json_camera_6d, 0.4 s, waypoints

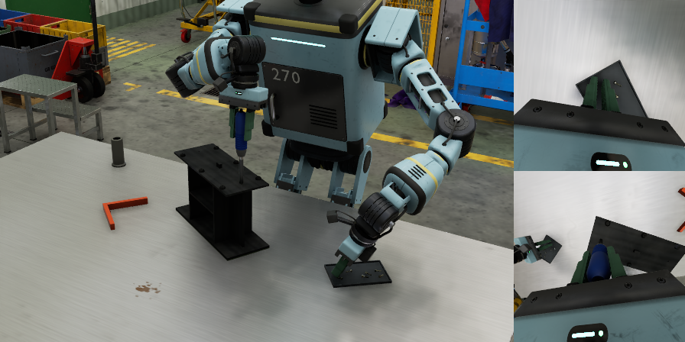R -40 -91 1694, -7 95 31, -88 -21 43, 29. L 202 244 1695, -37 72 59, 53 -36 77, 10. Base. Camera 966, 1 -91 -42
{"right": {"position": [-0.040, -0.091, 1.694], "rotation": [-0.477, 0.240, -0.845, -0.876, -0.211, 0.434], "gripper": 0.029}, "left": {"position": [0.202, 0.244, 1.695], "rotation": [-0.764, -0.595, 0.250, 0.532, -0.360, 0.767], "gripper": 0.010}, "base": [0.000, 0.000, 0.000]}

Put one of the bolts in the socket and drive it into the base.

{"right": {"position": [-0.040, -0.087, 1.695], "rotation": [-0.478, 0.239, -0.845, -0.875, -0.215, 0.434], "gripper": 0.000}, "left": {"position": [0.202, 0.244, 1.694], "rotation": [-0.764, -0.595, 0.250, 0.532, -0.360, 0.767], "gripper": 0.010}, "base": [0.000, 0.000, 0.000]}
